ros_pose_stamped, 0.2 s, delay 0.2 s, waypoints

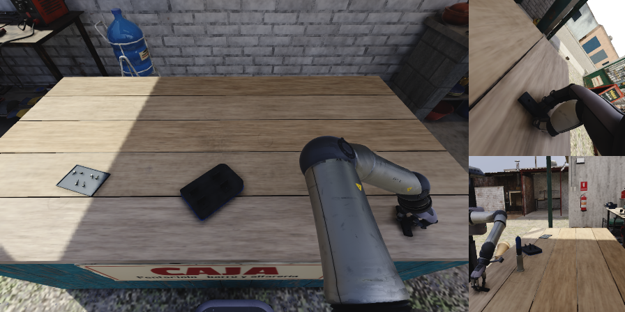R 373 -520 13, 0 -1 -100, -24 -97 1, 17, tips 13 22 105, 21 52 106, 5 52 106, -8 34 55. Base. Head 0 50. Camera 127 -1 605, 64 0 -77, 0 -100 0
pose: {position: {x: 0.3730, y: -0.5197, z: 0.0126}, orientation: {x: 0.992, y: -0.122, z: 0.000, w: 0.003}}
gripper: {position: 0.0171}
thumb: {thumb_x: 0.0128, thumb_y: 0.0221, thumb_z: 0.1048}
index: {index_x: 0.0207, index_y: 0.0516, index_z: 0.1060}
middle: {middle_x: 0.0052, middle_y: 0.0520, middle_z: 0.1058}
ring: {ring_x: -0.0084, ring_y: 0.0339, ring_z: 0.0553}
base: {forward: 0.0000, left: 0.0000, turn_left: 0.000}
head: {pan: -0.001, tilt: 0.871}

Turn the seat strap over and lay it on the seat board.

pose: {position: {x: 0.3737, y: -0.5192, z: 0.0091}, orientation: {x: 0.993, y: -0.122, z: -0.003, w: 0.000}}
gripper: {position: 0.0018}
thumb: {thumb_x: 0.0146, thumb_y: 0.0391, thumb_z: 0.0995}
index: {index_x: 0.0192, index_y: 0.0444, index_z: 0.1025}
middle: {middle_x: 0.0053, middle_y: 0.0456, middle_z: 0.1022}
ring: {ring_x: -0.0084, ring_y: 0.0339, ring_z: 0.0523}
base: {forward: 0.0000, left: 0.0001, turn_left: 0.000}
